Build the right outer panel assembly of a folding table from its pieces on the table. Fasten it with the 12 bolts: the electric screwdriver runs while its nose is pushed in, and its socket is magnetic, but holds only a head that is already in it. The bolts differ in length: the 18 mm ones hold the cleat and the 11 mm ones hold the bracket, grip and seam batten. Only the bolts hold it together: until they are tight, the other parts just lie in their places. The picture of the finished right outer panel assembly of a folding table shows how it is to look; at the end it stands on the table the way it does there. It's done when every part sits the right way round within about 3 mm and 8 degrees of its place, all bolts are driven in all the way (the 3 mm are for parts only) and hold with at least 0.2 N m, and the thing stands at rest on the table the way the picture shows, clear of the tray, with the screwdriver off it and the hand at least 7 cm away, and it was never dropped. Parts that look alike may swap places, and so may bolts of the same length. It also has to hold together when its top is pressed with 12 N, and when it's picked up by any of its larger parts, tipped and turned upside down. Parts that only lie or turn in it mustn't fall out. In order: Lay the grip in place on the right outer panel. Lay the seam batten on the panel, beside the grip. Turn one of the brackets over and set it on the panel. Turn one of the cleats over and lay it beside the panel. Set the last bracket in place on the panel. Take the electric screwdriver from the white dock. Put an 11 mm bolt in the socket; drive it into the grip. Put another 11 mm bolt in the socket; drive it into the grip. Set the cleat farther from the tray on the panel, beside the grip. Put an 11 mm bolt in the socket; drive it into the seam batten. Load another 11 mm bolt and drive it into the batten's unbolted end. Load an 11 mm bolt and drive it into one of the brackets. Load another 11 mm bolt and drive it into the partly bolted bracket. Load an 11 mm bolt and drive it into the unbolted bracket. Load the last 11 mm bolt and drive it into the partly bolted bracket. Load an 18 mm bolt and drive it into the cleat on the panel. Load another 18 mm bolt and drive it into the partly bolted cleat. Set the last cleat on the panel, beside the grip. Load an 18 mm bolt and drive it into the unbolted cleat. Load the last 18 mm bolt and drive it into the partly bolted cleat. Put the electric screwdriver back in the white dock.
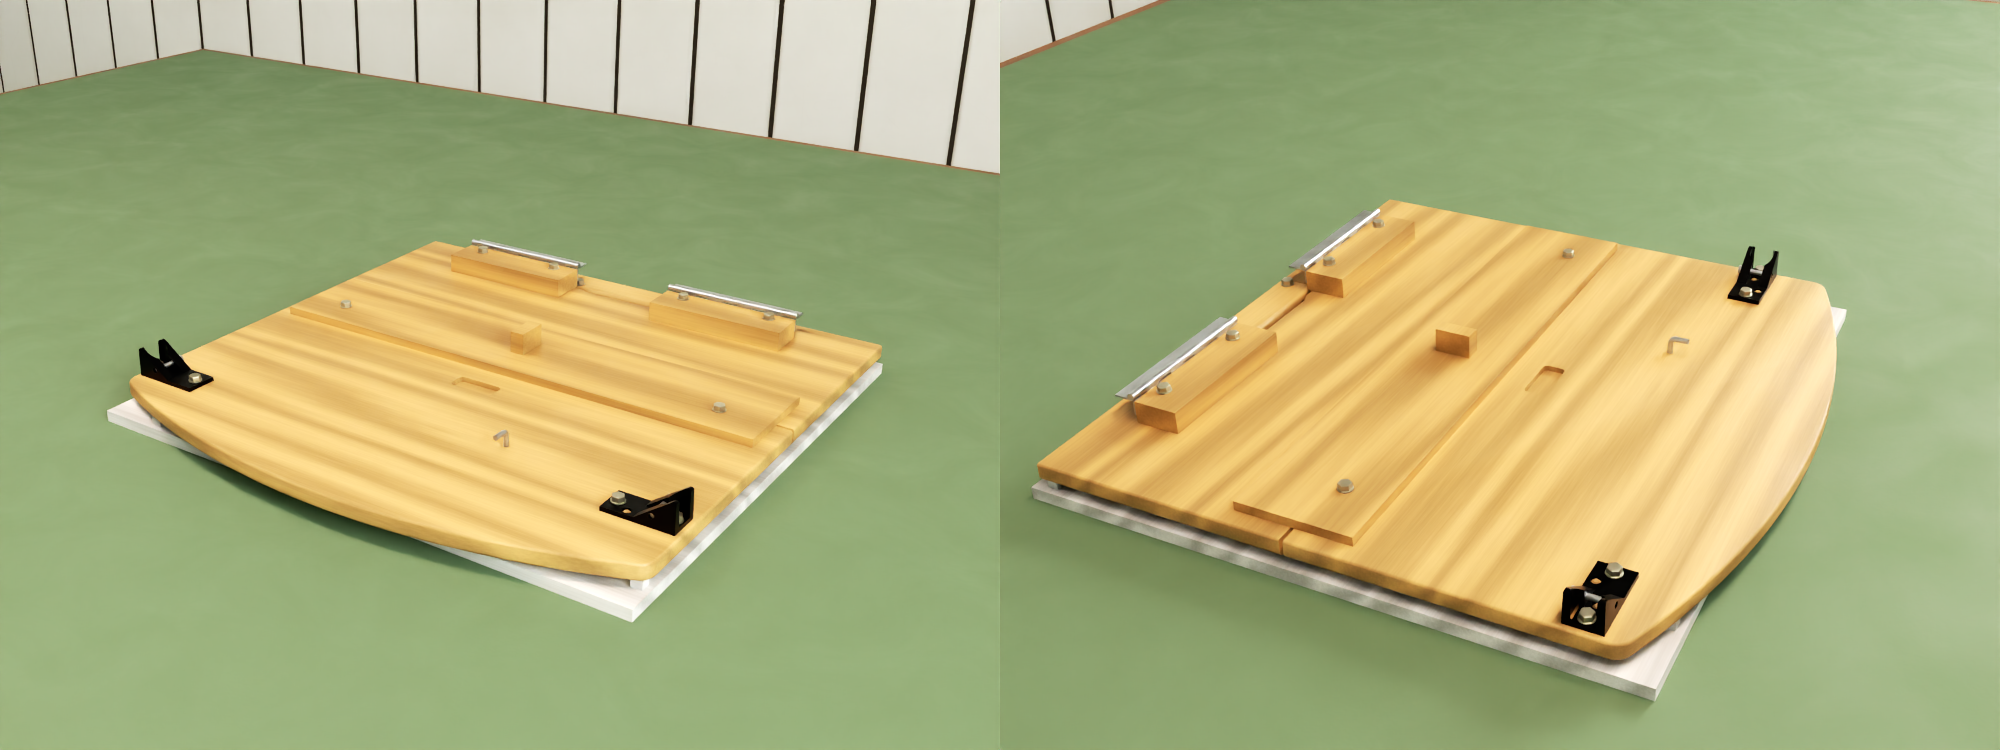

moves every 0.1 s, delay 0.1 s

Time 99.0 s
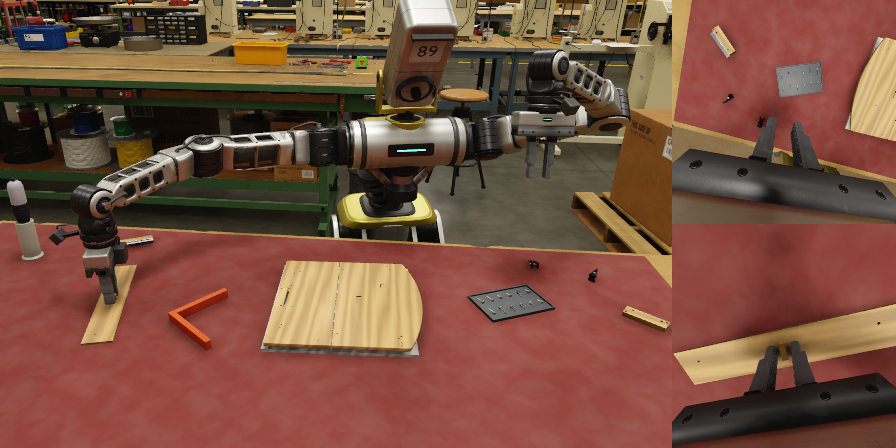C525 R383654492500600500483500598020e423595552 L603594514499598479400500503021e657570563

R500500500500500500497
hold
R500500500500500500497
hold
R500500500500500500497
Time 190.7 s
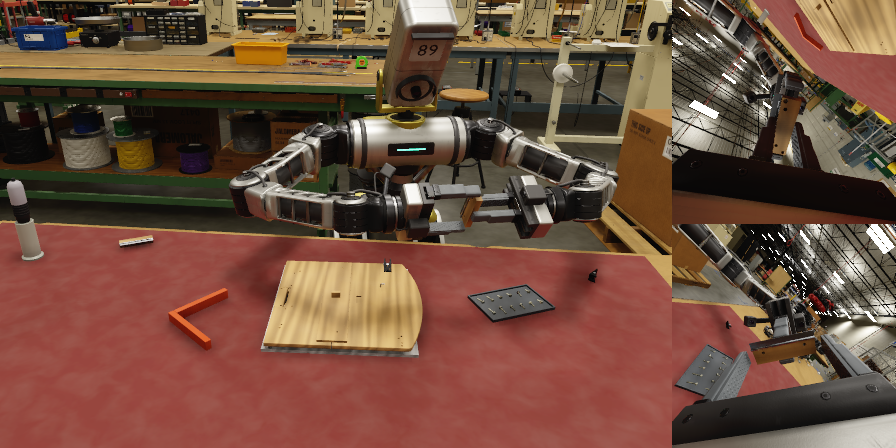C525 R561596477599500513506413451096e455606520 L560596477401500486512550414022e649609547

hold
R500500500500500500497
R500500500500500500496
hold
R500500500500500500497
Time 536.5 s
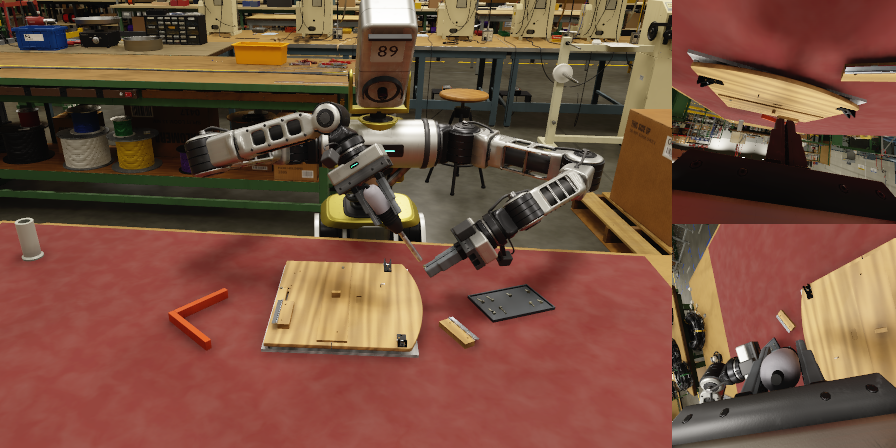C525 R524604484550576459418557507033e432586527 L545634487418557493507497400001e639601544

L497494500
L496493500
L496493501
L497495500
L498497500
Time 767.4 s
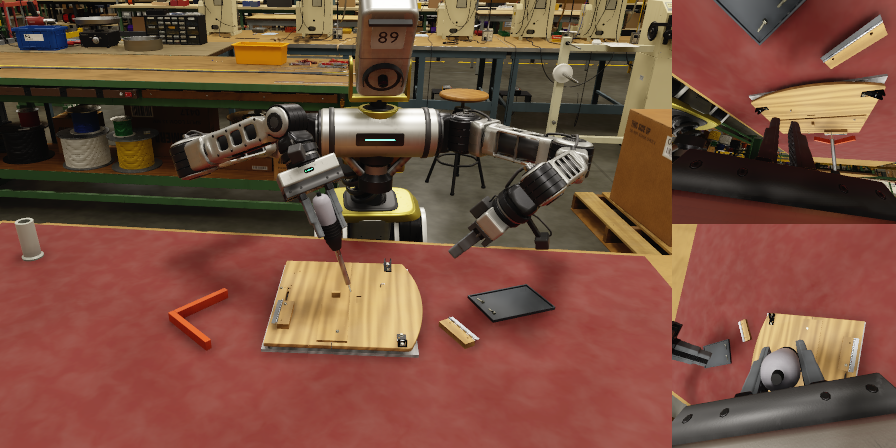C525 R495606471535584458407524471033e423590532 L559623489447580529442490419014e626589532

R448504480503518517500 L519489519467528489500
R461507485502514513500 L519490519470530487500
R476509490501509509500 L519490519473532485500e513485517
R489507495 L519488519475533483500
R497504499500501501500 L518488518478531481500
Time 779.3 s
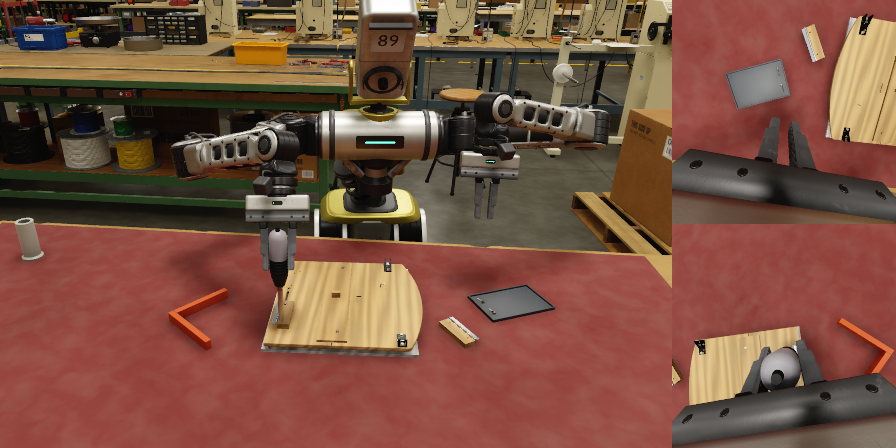C525 R474619462501590456400500497033e422591533 L575613505497598479401500515014e639578547

hold
hold
hold
R500508500
hold
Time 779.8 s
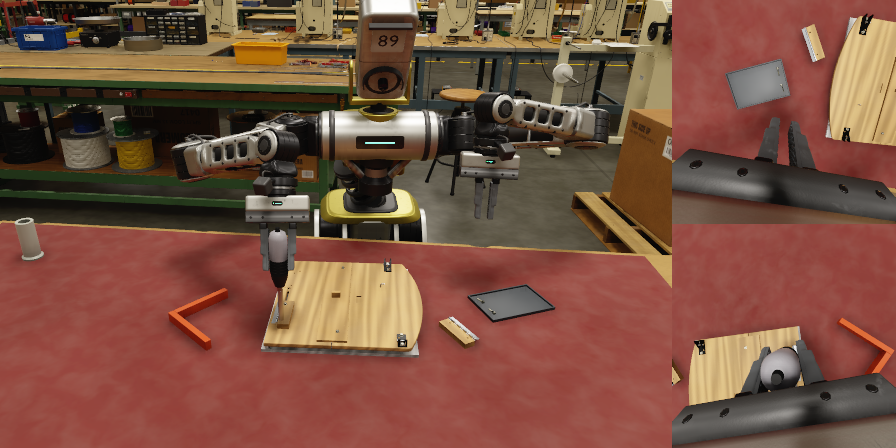C525 R474619462501590456400500497033e423592532 L575613505497598480401500515014e639577547

hold
hold
R500508499
hold
hold
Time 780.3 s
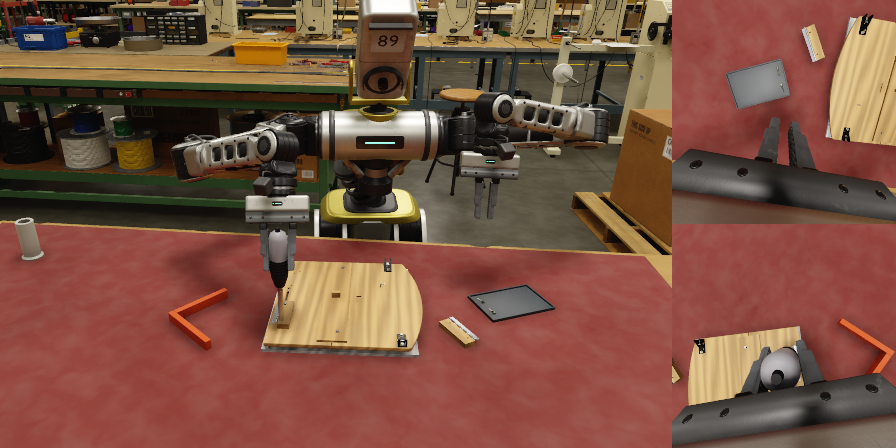C525 R474619462501590457400500497033e423592533 L575613505497598479401500515014e639577547

R500509500
hold
hold
hold
hold
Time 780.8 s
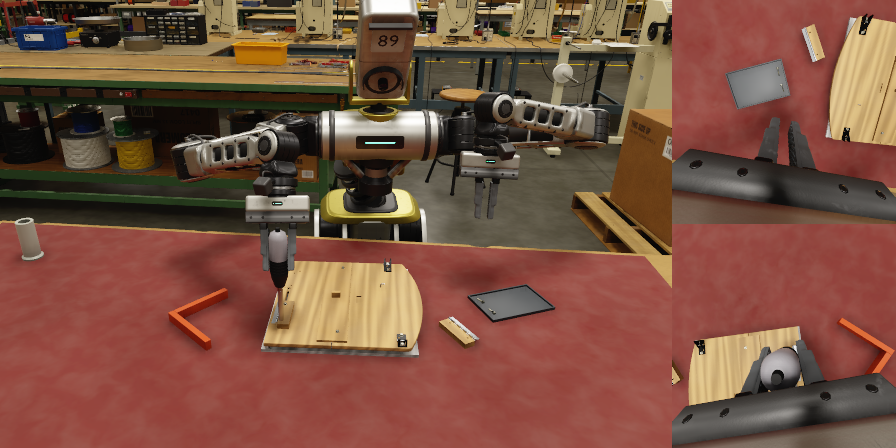C525 R474619462501590456400500497033e423592532 L575613505497598479401500515014e639577547

hold
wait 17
Re501509499
hold
hold
hold
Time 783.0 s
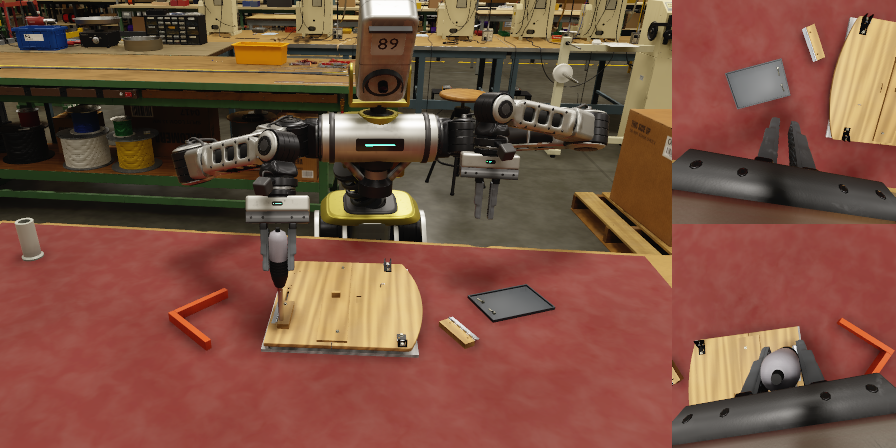C525 R474619462501590456400500497033e423593532 L575613505497598479401500515014e639578547

hold
R500508500501499500500
R500503500500496500500
R501499500500495500500
R500498500500496500500
R500499500
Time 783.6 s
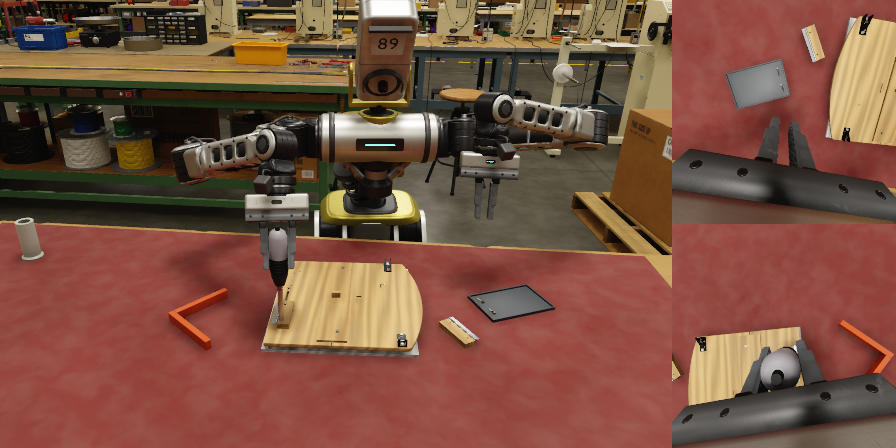C525 R474618462503590456400500493033e422593533 L575613505497598480401500515014e639578547

R500498499
R500495499
R500493500
R500492500
hold
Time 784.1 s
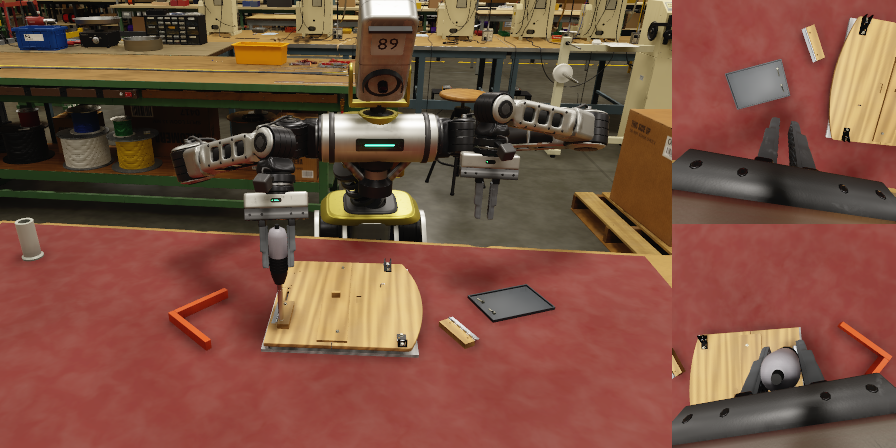C525 R474617462504590456400500491033e423592532 L575613505497598480401500515014e639578547

hold
hold
hold
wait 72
L500500500500500500540
L500500500500499500540
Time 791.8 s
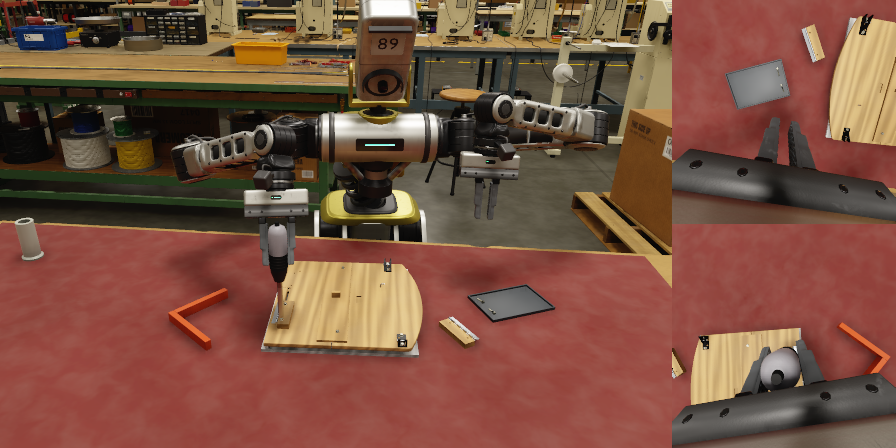C525 R474616462504590456400500491033e423592532 L575613505497598480401500515015e639578547

L499501498500496501540
L496506491502486503540
L492512482504473505528
L489517474505462506500
L486520470505456506500
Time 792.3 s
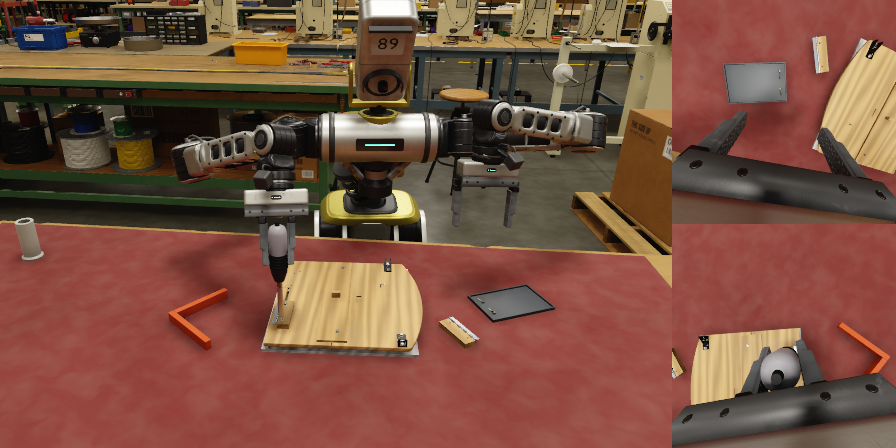C525 R474616462504590456400500491033e423592532 L573616500497598483401495486096e637578544

L485521468505453506500e477502478
L486522467505452506500
R500499501 L486522465505450505500
L485524464505448504500
L484523465504449503500
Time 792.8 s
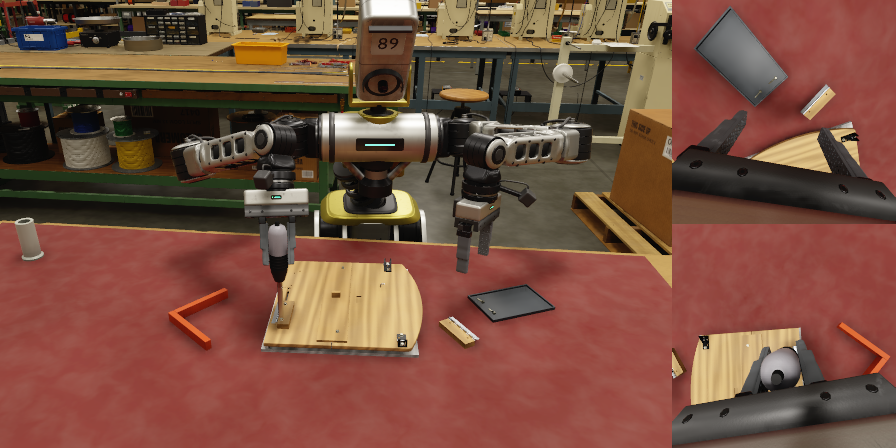C525 R474616462504590456400500491033e423592532 L565628481499600492450493413096e624581532

R500499500 L485522468504450503500
L486522470504453502500
L488523472503457501500
L491523480502468500500
L494522488501481500500
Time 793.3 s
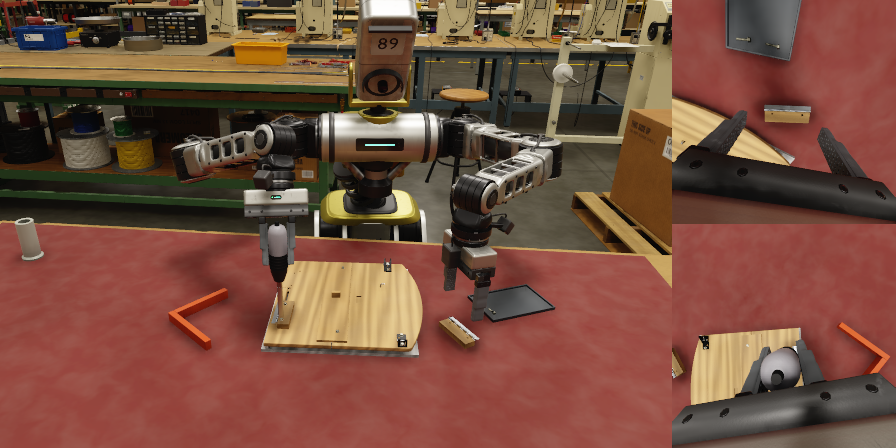C525 R474616462504590456400500492033e423592532 L558641465500600500534500406096e606586522

L497515494500491500500
L498508499
hold
hold
hold
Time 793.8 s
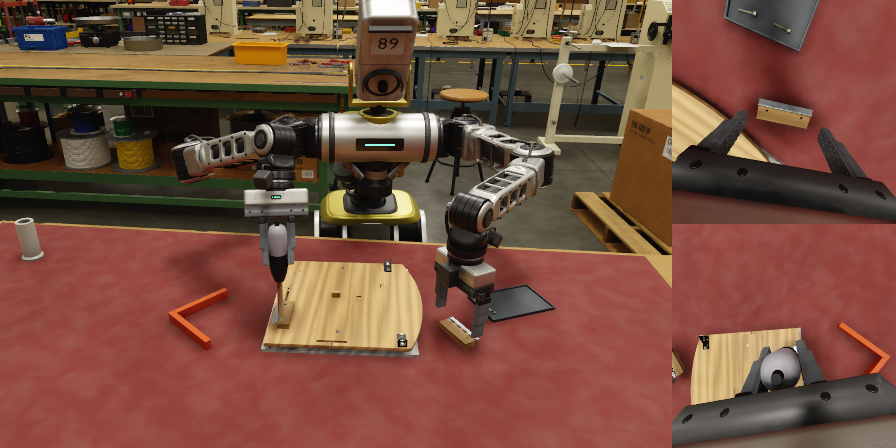C525 R474616462504590456400500491033e423592532 L557646463500600500545500411096e601590520

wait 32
L500501500
L500502500
L500505501
L500511501
L500515501
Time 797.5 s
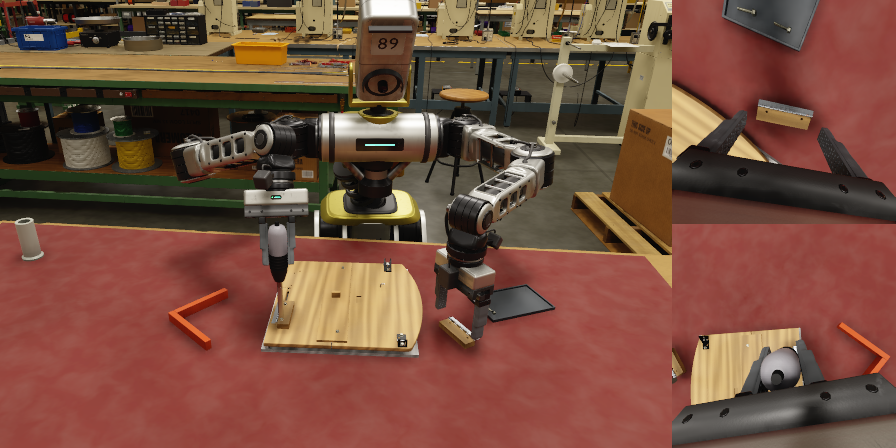C525 R474616462504590456400500491033e423592532 L557648463500600500545500411096e601590520

L500515500
L500513500
L500509500e500501500
Re500500500 L500504500
L500501500
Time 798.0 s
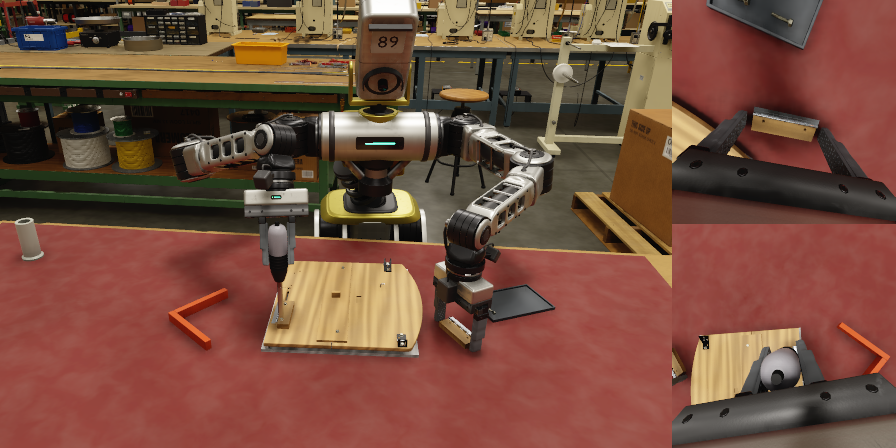C525 R474616462504590456400500491033e423591533 L557654463500600500545500411096e601593520

L500501500500500501497
L500498500500499501496
hold
L500500500500500500497
L500500500
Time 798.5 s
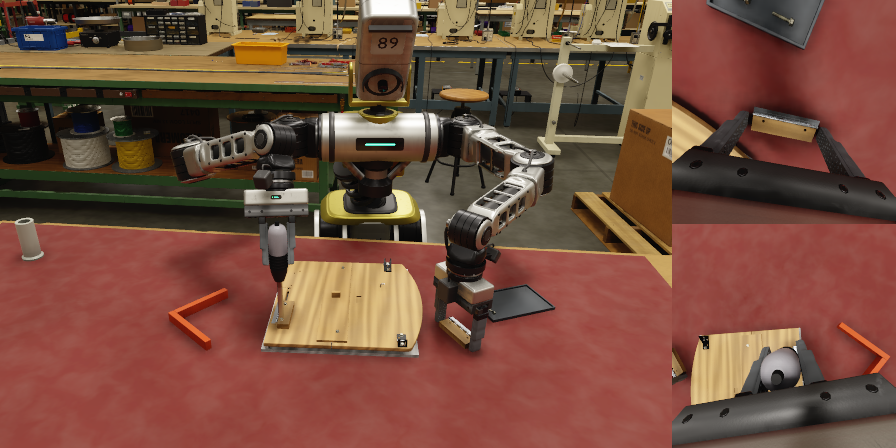C525 R474616462504590456400500491033e423592532 L557655463499600500546501411089e602594520

L500500500500500500497
hold
L500500500500500500497
hold
L500500500500500500497
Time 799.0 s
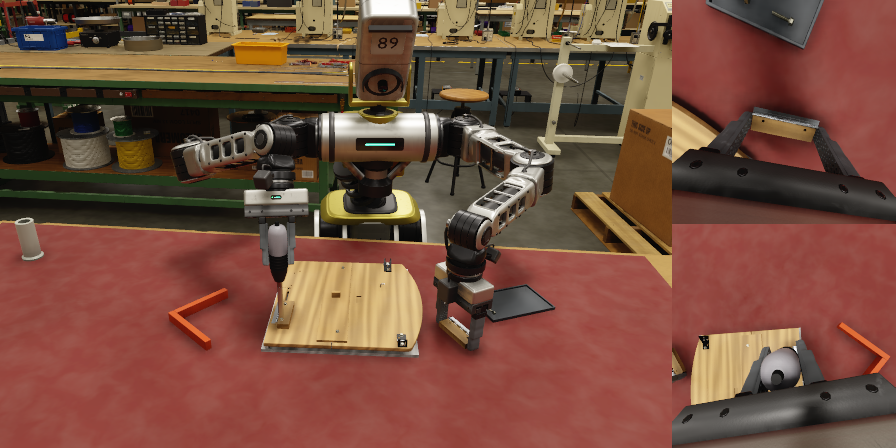C525 R474616462504590456400500491033e423592532 L557655463499600500545501411083e602594520

hold
L500500500500500500497
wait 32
L500500501500500500490
R500498500 L500499501500500500490
R500495500 L500497500500500500490
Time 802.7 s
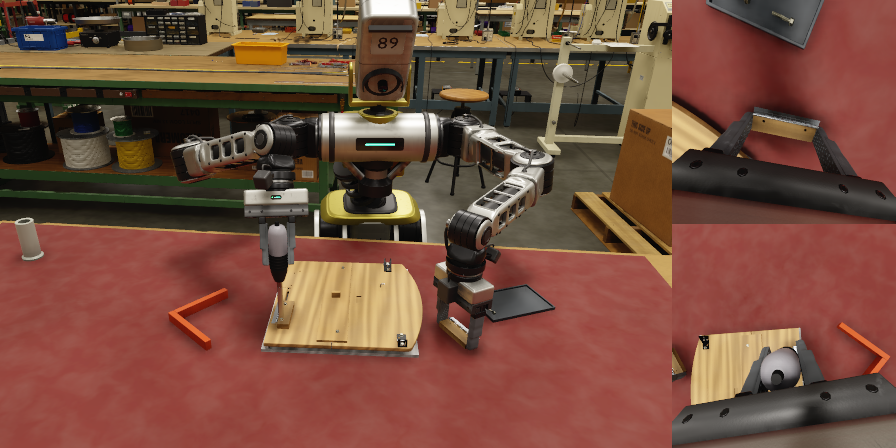C525 R474616462504590456400500491033e423592532 L557655464499600500546501411079e602594520

R501486503 L500489500
R502474507500501500500 L500478500
R504467518 L501467503500498500500
R506466531500501500500 L503460507500496500500e506477504
R506468540500502500500 L506458515500488500500
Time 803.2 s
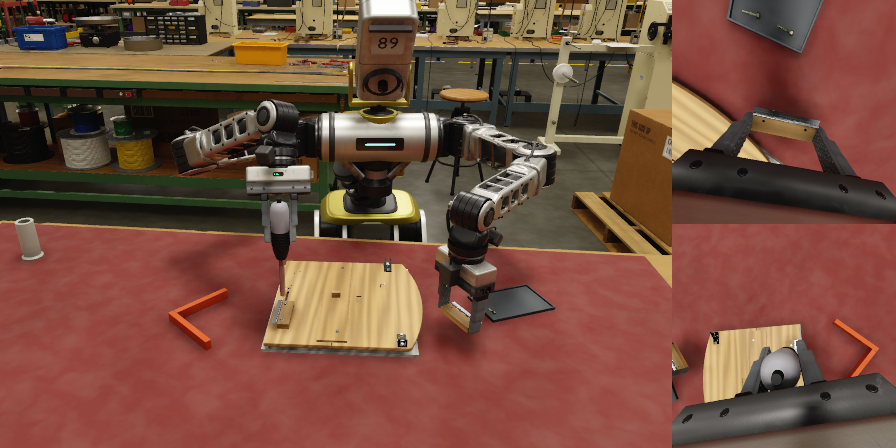C525 R475605467503590456400500492033e423588532 L557644464499600500547501412079e602590520

R507471543500502500500e492479511 L511460523501479499500
R509472545500502500500e490468517 L513463529501473500500
R509472548501502500500e492463520 L515464533500470500500
R508474545501502500500e495466520 L516465534500469500500
R507477539e496469520 L515464532501469500500
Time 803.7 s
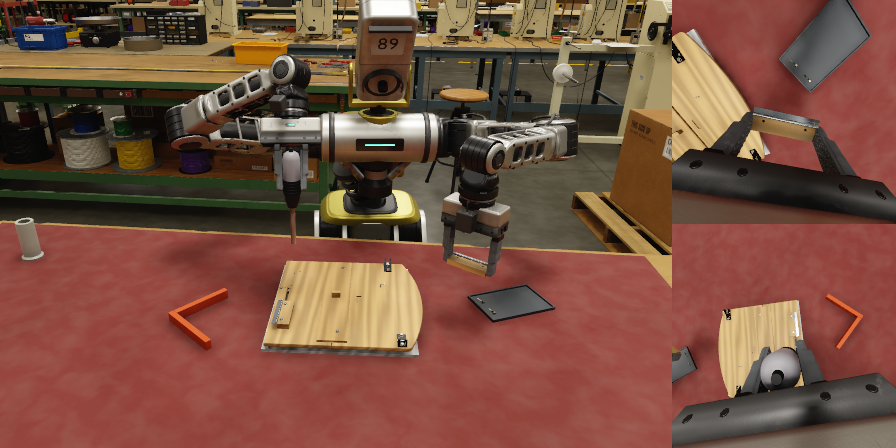C525 R479590491502590456400500496033e419575539 L563623478500600499580500440079e614577527

R505485528501501500500e498478515 L515465533501469500500
R502492515 L514465535501469500500
R500497505500501500500e499494505 L515465535501468500500
L515464534501467499500
L515467531501471499500
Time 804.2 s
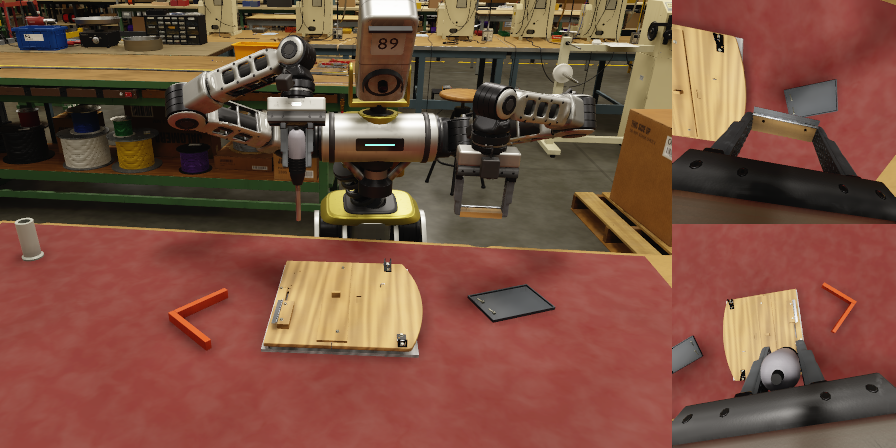C525 R481584501501590456400500498033e418565546 L571604497500600500600500495079e626568538

L512474526500476500500e511483522
L508484517500484500500
L504491508501492500500
L501497502501497500500
hold
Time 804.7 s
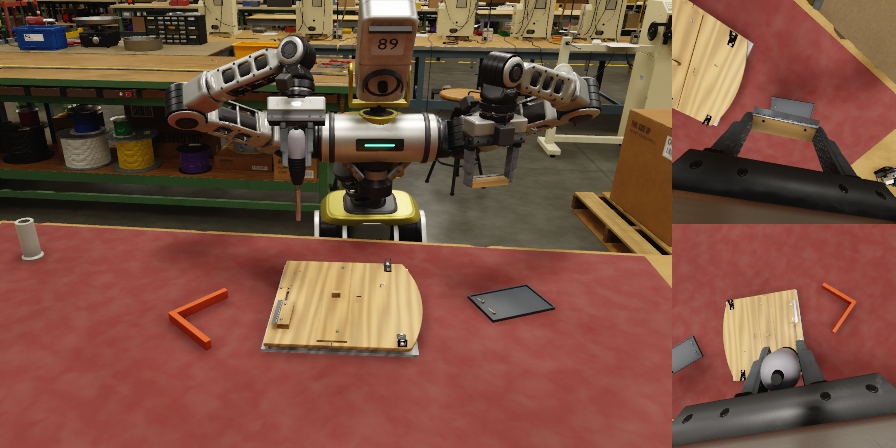C525 R481585501501590456400500498033e418565546 L576594507500600500596500527079e631561547

hold
hold
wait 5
B498500502
R503499499500499500500 L503500502 B493500509
R508499498500498500500 L508500505500498500500 B484500521
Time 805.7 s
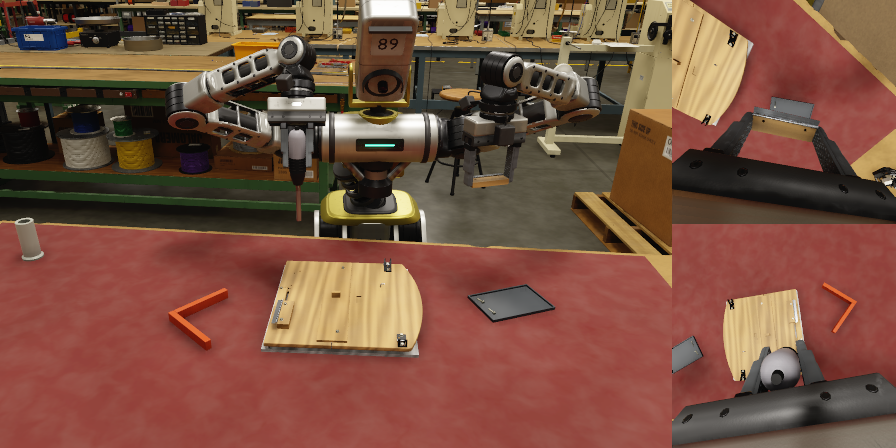C525 R481585501501590456400500497033e418565546 L576594507500600500596500528079e631561548

R515498496500496500500 L514499508500496500500 B473499534
R520498495500495500500 L518499511500495500500e513502514 B463498546
R521498495499495500500 L518499512499495500500 B456498556
R520499496499495500500 L516499512499495500500 B450497564
R518499498500495500500 L514500511500496500500 B445497570
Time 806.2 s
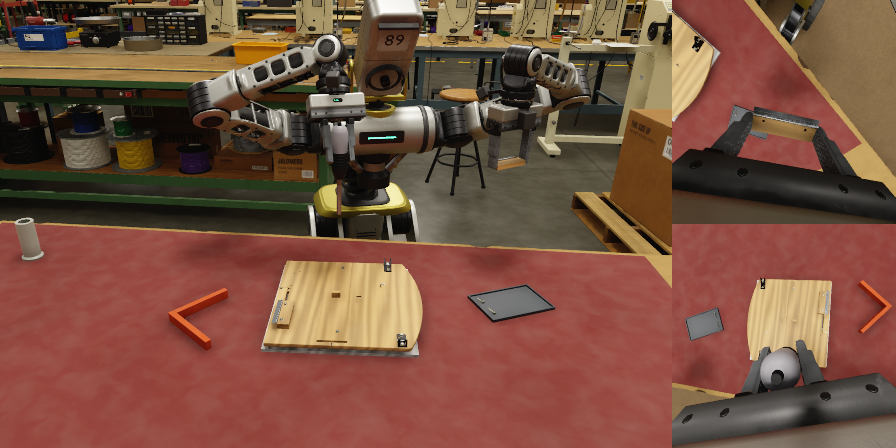C525 R505585512511590458404500474033e431563544 L596594540500600499587500549079e641563584

R514499500500496500500 L510499510500496500500 B442496575
R510498501 L507499509 B440496577
R506499500500499500500 L504500505501498500500 B441495576
B443496573
R497500499 L498500498500500500500 B446496569
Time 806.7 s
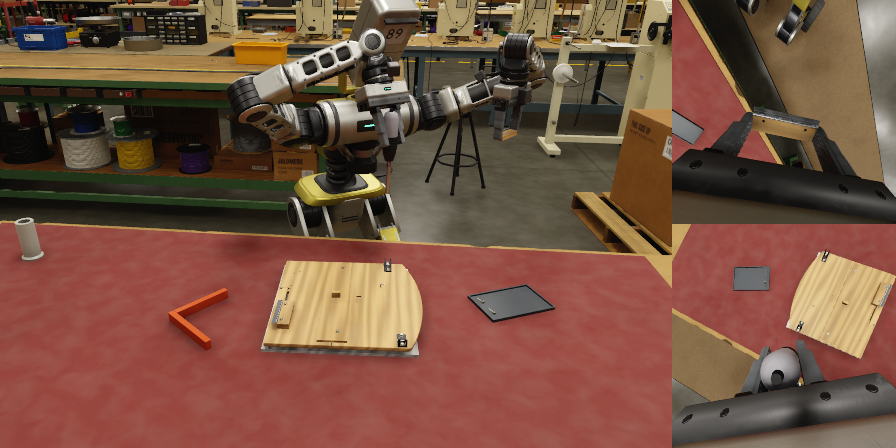C525 R533584542524590464417499444033e452562549 L609594598500600500566500575079e639565653

R494499499500501499500 L497500495500502500500 B451497563
R490499498500502499500 L495499492500503500500 B458498554
R487500495500503500500 L494500487500503500500 B467499543
R484500494500504500500 L493501484500504500500 B476499532
R481499493500505500500 L492500481501505500500 B485499520
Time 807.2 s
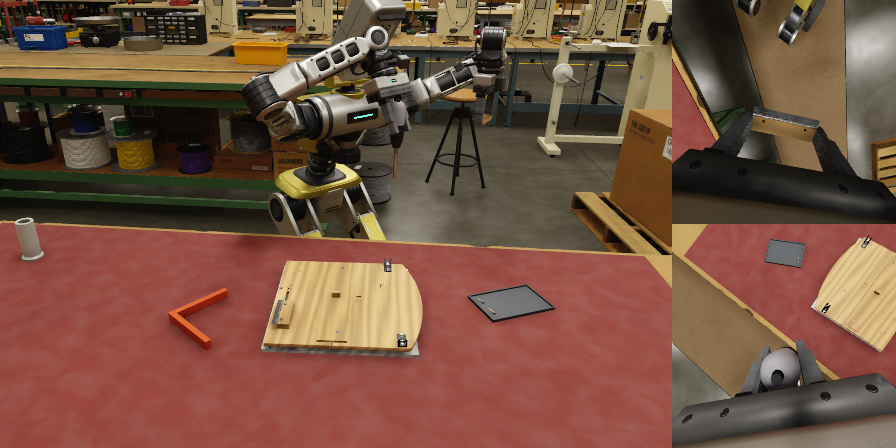C525 R537584566530590468428500430033e459563559 L604594634500600499552501585079e621564698

R479500492501505500500 L492500480501505500500
R479500493501506500500 L492500479500506500500 B499500494
R479500494500506501500e482501503 L492501479499506500500 B500501481
R478499495500506501500 L490500481499506500500 B499501470
R478498496500506500500 L490499482500505500500 B499500459
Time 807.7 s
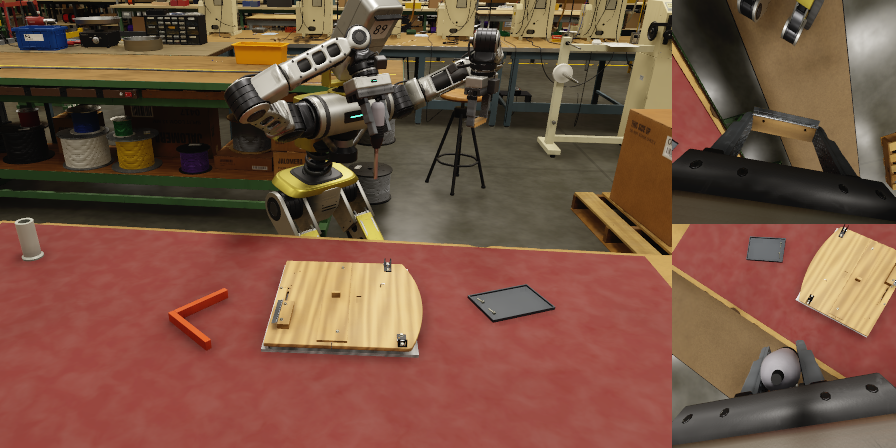C525 R523584564526590465421500439033e449565562 L597594624500600500562500578079e617561692

R479499497500505500500 L489500482500505500500e493493483 B499500449
R480499498500504500500 L488500484500505499500 B498500440
R482499500500504500500 L490499487499504499500 B498500433
R485499501500504500500 L491500490499504500500 B498500428
R489499501500503500500 L492500492500503500500 B498500424
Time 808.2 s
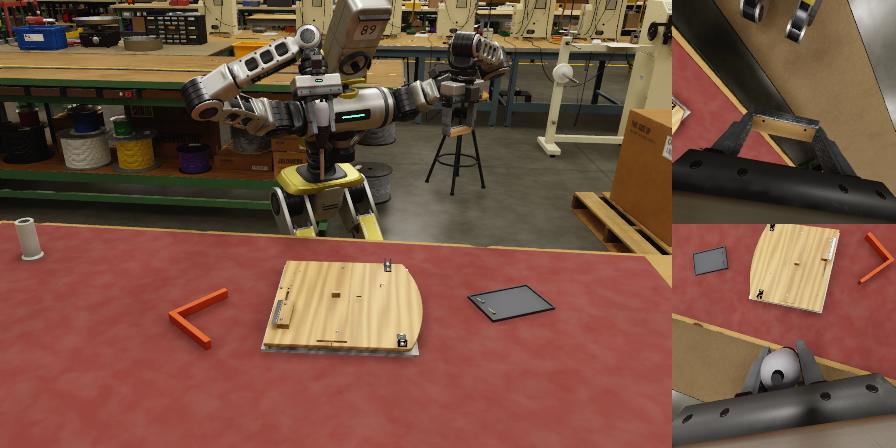C525 R488584563515590459406500466033e419568578 L577594598500600500583500556079e614558661

R491499502500503500500 L493500494500502500500 B498500422
R494499502 L495499496 B498500422
L498500499500501500500 B498500424
R501499500 L502500501 B498500428
R504499499500499501500 L504500503500499500500 B498500434
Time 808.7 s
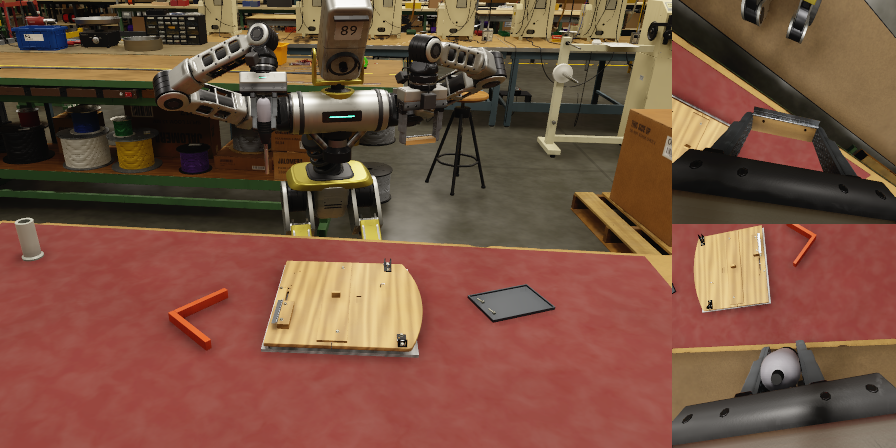C525 R454584573501590456400500497033e393569608 L548594578500600500596500527079e602558627

R508499497500498501500 L507500503500498501500 B498500441
R510499495500497500500 L510500504500497501500 B499500450
R512499493500497500500 L513500505500496500500 B499500460
R514500492500496500500 L516500505500496500500 B499500471
R516499491500495500500 L518500506500496500500 B499500482
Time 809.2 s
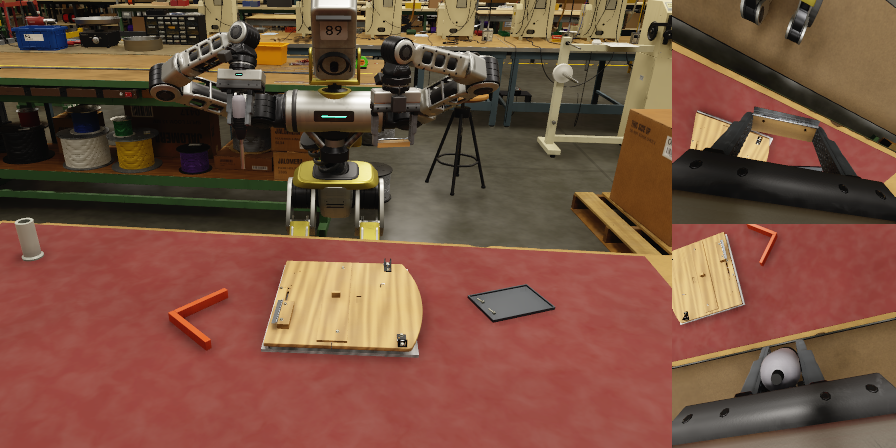C525 R439584581494590457401499512033e383567629 L534594573500600500599500513079e593559609

R517499490500495500500 L518499507500495500500 B502500493
R516499491500495500500 L517500506500495500500 B511500497
R511500493 L512501503500497500500 B524500495
L504501500 B539500490
R498500499 L497500498 B550500487
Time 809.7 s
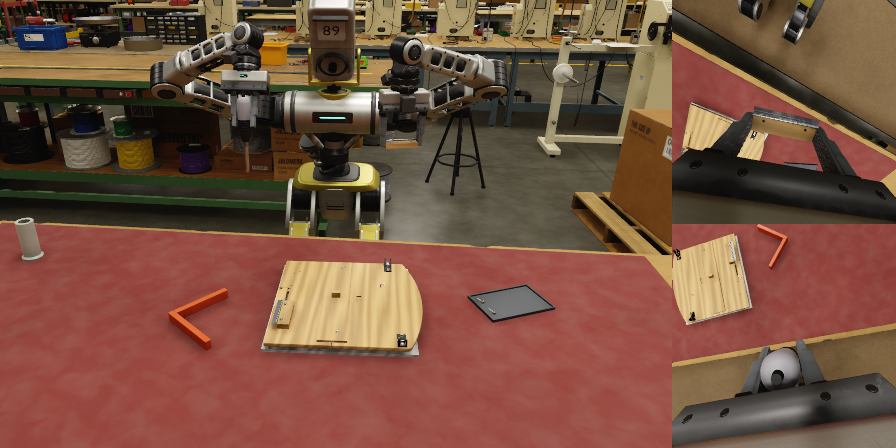C525 R443584572496590457400499508033e386566623 L538594568500600499599501517079e598561606

R496500501500501500500 L495500497501501500500 B557499485
R497499502 L496500498 B558499485
R498499502 L498500499500501500500 B555499486
L500500501 B547500487
R501499500 L502500502 B536500490
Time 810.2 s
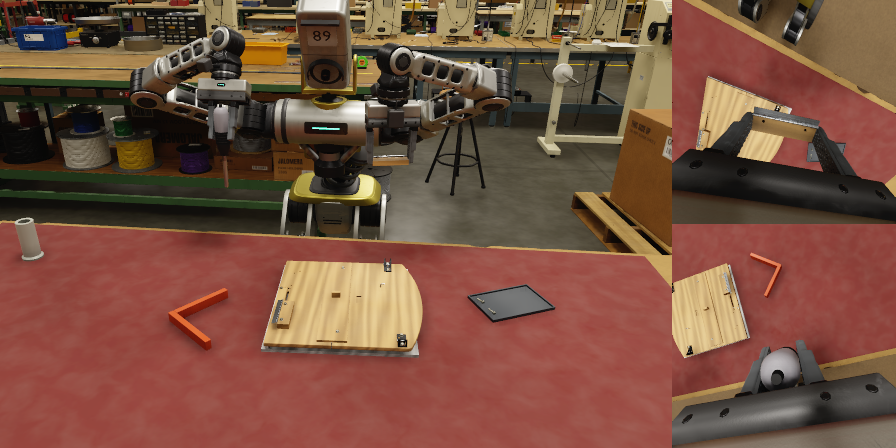C525 R434585546493590457401499514033e380566601 L528594535500600500599500510079e590560571

R503499499e501497501 L503499502499499500500 B522500494
R505498499499499500500 L505499503499498500500
R505497499499498500500 L506499504500498500500
R504498499500498500500 L505499503
R503500498 L503500500500499500500
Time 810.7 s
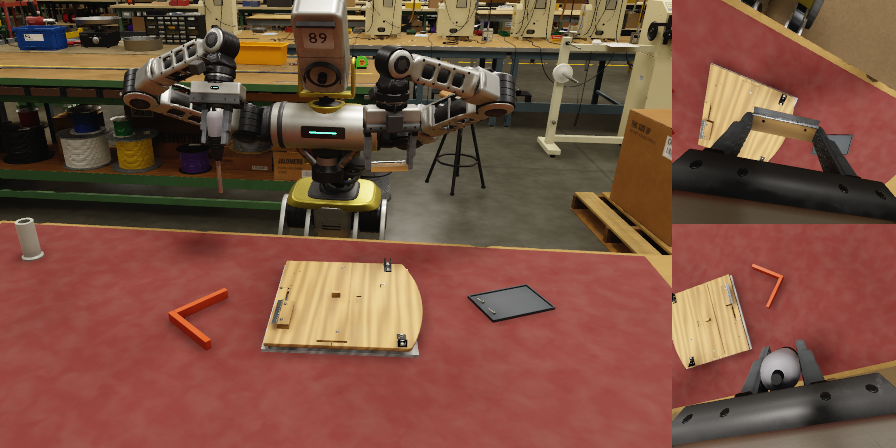C525 R433584538494590456401500514033e379565592 L528594528500600500599500511079e589561559

L501500500
hold
hold
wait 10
L499501500500499500500
L498502499500498500500
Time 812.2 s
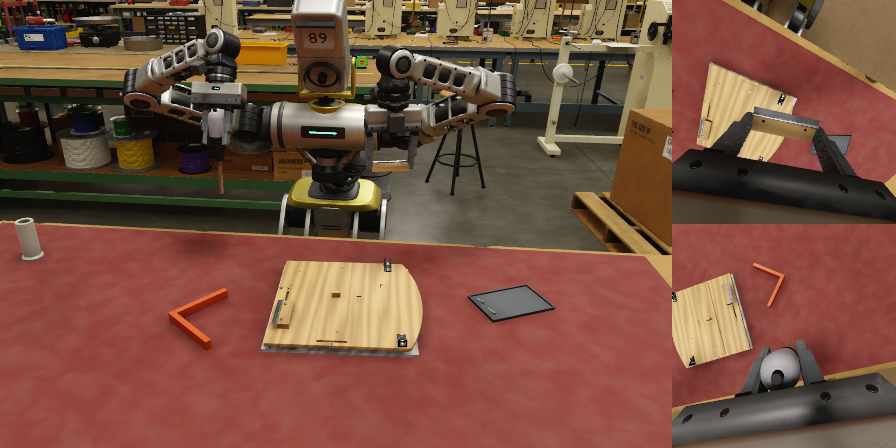C525 R434584538494590457401500514033e379565592 L528594528500600500599500512079e590561560

L490509496500492500500
L481516492500485500500
L473523489500479500500
L469527487500476500500
L465530486500473500500
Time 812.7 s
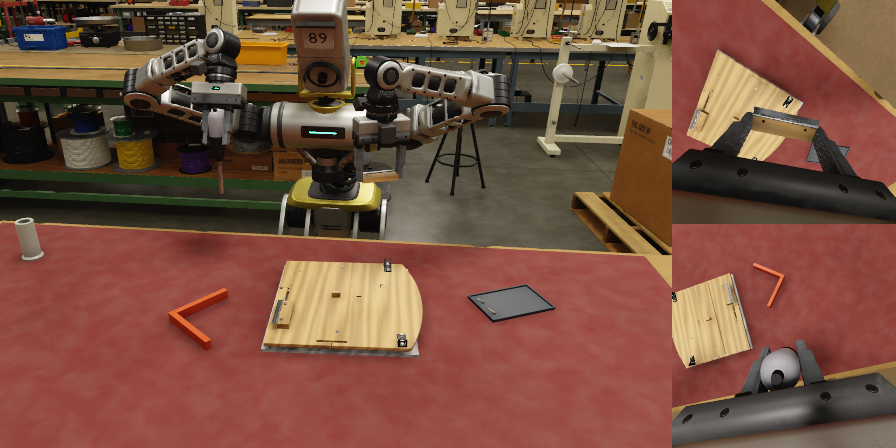C525 R434584538494590457401500514033e379565592 L521600525500600500595500532079e584561556

L463532486500471500500
L463533486499470500500
L463534486499470501500
L463534485499470501500
L462533484500470500500
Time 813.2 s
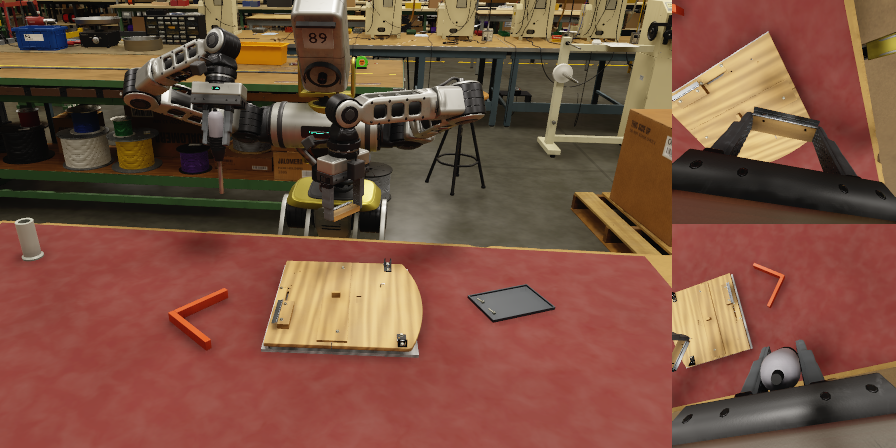C525 R434584538494590457401500514033e379565592 L502618517501600500565500576079e567563547

L461532484500470500500
L462532484499471500500
L468531487499475501500
L475530490499480501500
L485527493499488500500
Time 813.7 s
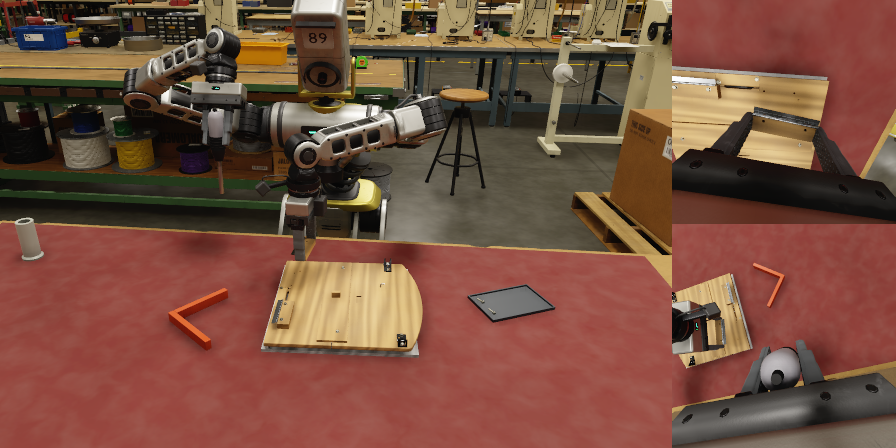C525 R434584538494590457401500514033e379565592 L482636509501600500518499598079e546571541

L492523497500494500500
L497514499
L499506500e498500500
L500502500
hold
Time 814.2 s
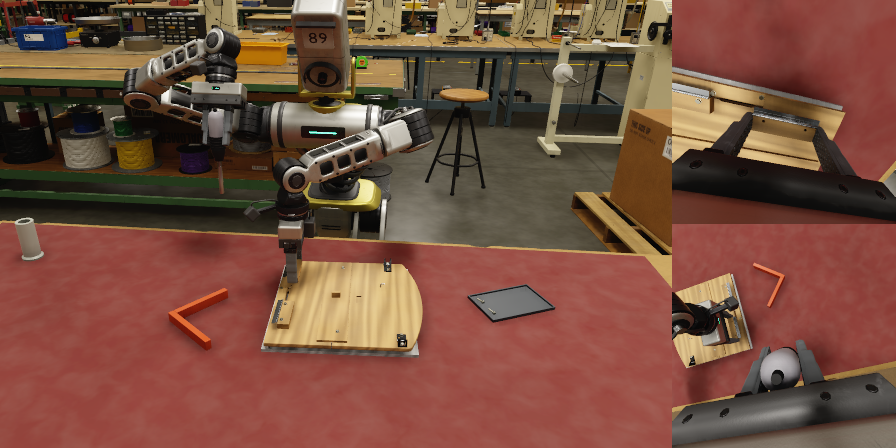C525 R434584538494590457401500514033e379565592 L477646507501600500505500600079e540576540

hold
hold
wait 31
L500501500
L500503500
L500506501
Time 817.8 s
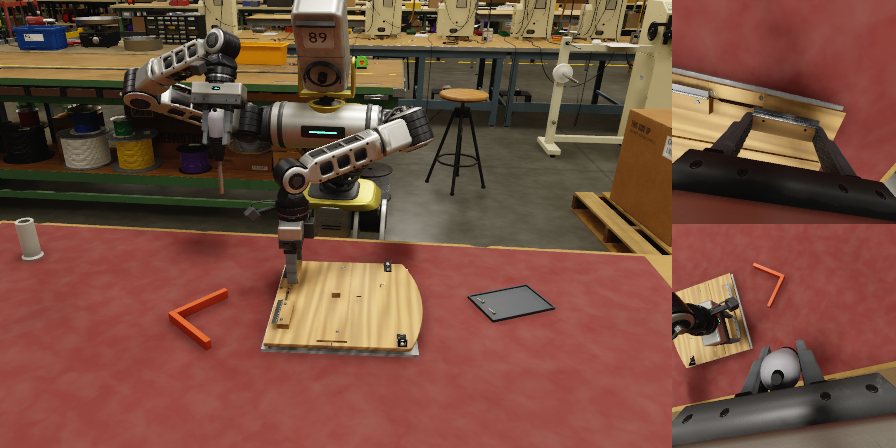C525 R434584538494590457401500514033e379565592 L477646507501600500506500600079e540576540

L500508501499500500500
L500508501
L501506500
L501504500
hold
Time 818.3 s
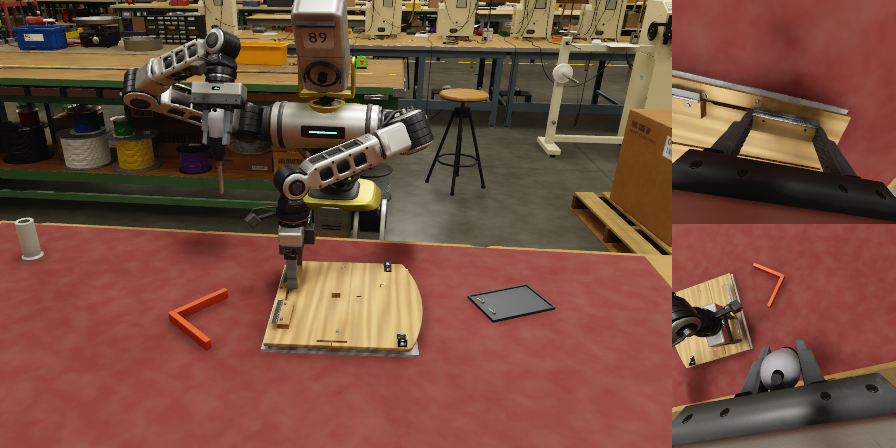C525 R434584538494590457401500514033e379565592 L478650507501600499506501600079e540577539

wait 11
L500500500
L500500500500500499514
L500500500500500499510
hold
hold
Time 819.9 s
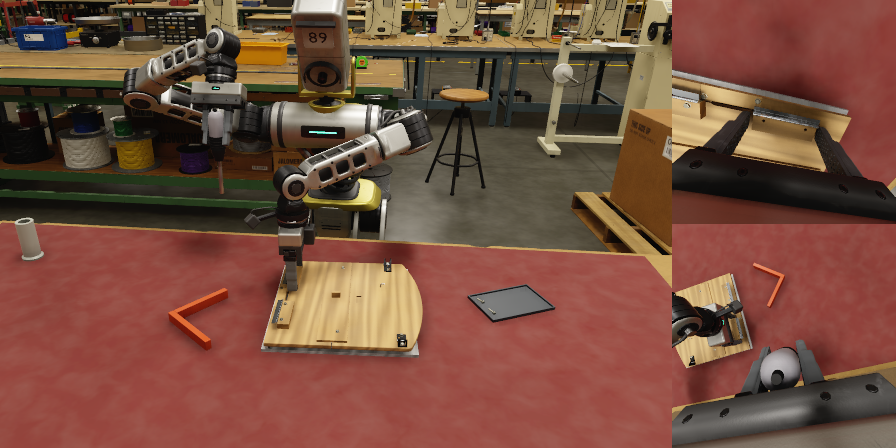C525 R434584538494590457401500514033e379565592 L478650507501600499505500600089e539578539

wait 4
L500498500
L500494500
L500489500
L500483500
L500480500
